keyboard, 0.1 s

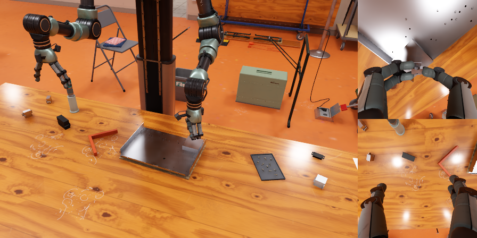R -515 554 1063, 0 100 0, 95 0 -32, 126, tips 0 -75 146, 12 74 147, -12 74 147. L 71 760 974, 1 100 0, -34 0 94, 13, tips 0 16 129, 12 -13 130, -12 -14 130. Base. Camera 827, 1 57 82, 100 -2 0

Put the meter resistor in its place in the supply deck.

L> a20 w6 e7 x13
